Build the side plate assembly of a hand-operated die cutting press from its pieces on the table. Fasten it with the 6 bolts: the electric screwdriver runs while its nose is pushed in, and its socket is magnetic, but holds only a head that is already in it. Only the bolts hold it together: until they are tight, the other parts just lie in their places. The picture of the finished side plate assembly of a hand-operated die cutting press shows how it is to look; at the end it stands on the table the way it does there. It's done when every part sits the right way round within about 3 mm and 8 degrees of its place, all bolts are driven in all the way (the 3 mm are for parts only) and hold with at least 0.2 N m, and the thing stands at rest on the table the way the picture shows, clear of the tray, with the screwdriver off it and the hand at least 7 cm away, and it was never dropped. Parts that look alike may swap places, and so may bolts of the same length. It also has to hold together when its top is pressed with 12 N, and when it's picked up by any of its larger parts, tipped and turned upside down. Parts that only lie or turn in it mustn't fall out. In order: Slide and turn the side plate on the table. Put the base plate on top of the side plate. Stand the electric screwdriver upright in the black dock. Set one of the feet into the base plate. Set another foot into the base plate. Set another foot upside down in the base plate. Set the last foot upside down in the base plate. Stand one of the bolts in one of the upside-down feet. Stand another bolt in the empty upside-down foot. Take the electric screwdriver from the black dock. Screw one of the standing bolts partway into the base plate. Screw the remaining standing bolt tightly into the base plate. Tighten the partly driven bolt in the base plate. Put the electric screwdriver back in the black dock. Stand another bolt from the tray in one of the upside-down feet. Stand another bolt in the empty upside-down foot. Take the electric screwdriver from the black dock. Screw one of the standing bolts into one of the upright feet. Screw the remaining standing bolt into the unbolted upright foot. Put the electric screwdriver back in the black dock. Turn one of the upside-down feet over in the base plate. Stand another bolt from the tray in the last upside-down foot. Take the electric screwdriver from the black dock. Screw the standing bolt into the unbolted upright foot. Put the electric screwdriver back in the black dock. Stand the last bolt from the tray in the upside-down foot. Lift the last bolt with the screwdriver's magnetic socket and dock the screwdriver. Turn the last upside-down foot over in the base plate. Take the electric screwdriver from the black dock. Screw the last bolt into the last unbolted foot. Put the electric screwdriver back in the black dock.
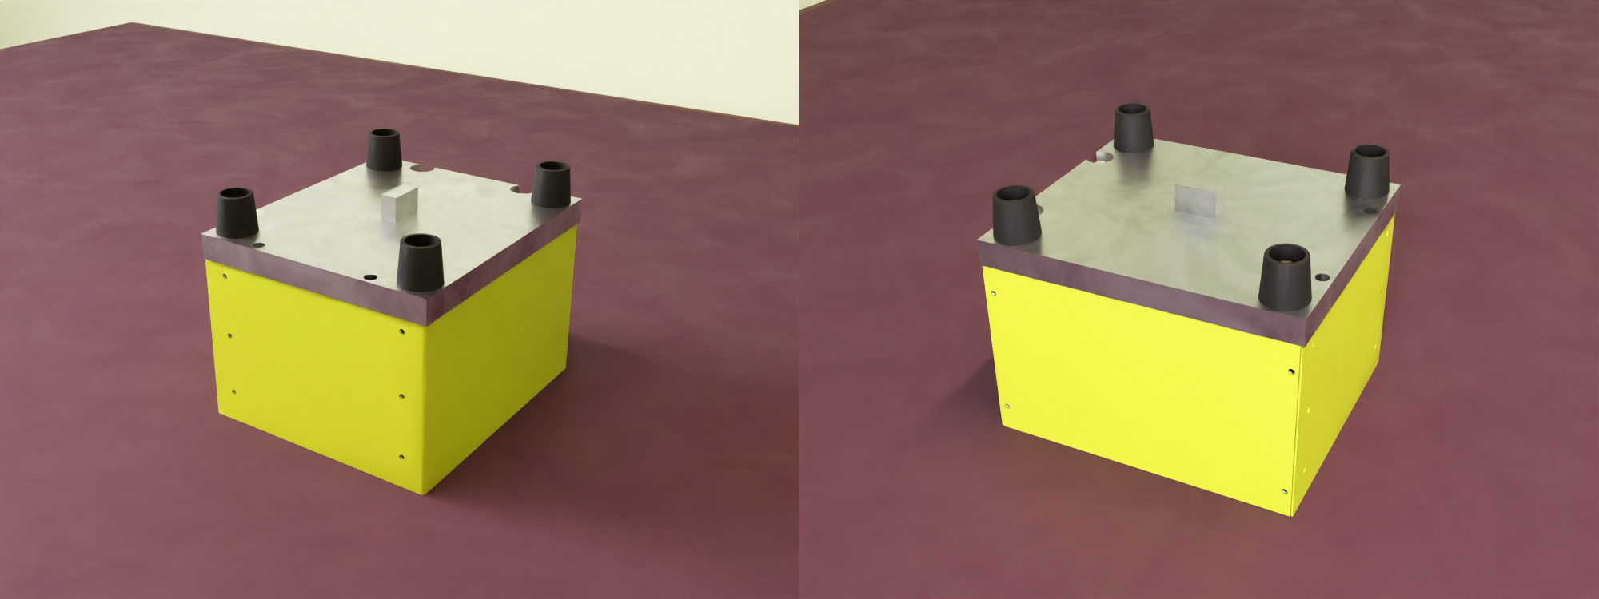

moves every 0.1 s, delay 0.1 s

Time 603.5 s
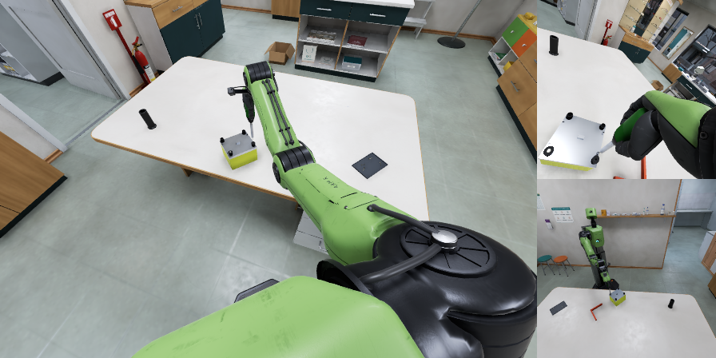C556 R482625411499600501476499597028t515524624i524566625m506567626r490543556e516597322 E478556

R500509499
R500507499
R500504499
R500502499
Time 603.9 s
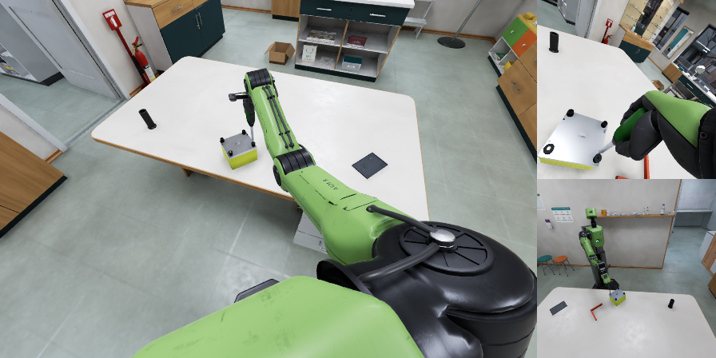C556 R482630411498600501476499597028t515524624i524566625m506567626r490543556e516599321 E478556

hold
hold
hold
hold
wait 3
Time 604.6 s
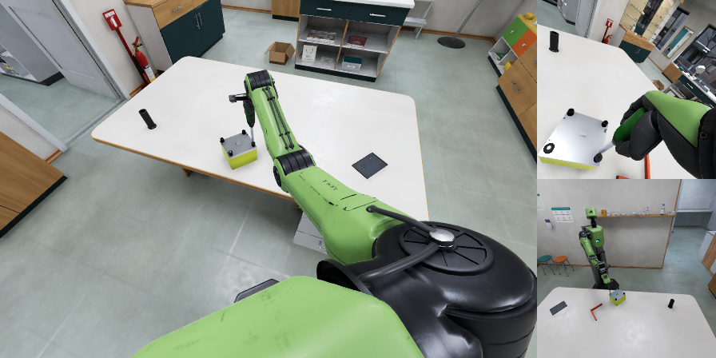C556 R483630411498600501476499597028t515524624i524566625m506567626r490543556e517599321 E478556

hold
hold
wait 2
Rt502531489
hold
